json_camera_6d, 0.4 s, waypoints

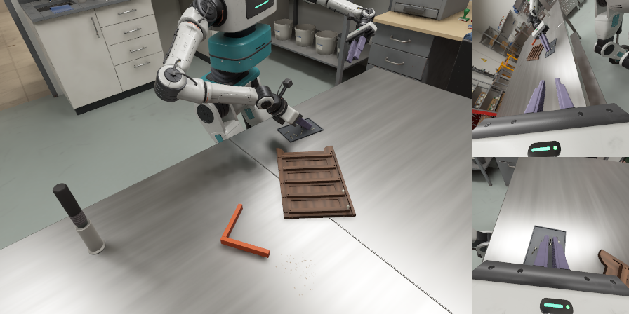R 268 -122 1184, 69 28 67, 46 53 -71, 10. L 516 -437 1368, -39 86 -34, -48 13 87, 27. Base. Camera 703, -8 -77 -64
{"right": {"position": [0.268, -0.122, 1.184], "rotation": [0.552, -0.798, -0.241, 0.465, 0.535, -0.706], "gripper": 0.010}, "left": {"position": [0.516, -0.437, 1.368], "rotation": [-0.786, -0.502, -0.360, -0.480, 0.128, 0.868], "gripper": 0.027}, "base": [0.000, 0.000, 0.000]}

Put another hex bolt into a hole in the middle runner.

{"right": {"position": [0.268, -0.129, 1.179], "rotation": [0.554, -0.800, -0.230, 0.472, 0.529, -0.705], "gripper": 0.000}, "left": {"position": [0.516, -0.437, 1.368], "rotation": [-0.786, -0.502, -0.361, -0.479, 0.127, 0.868], "gripper": 0.027}, "base": [0.000, 0.000, 0.000]}
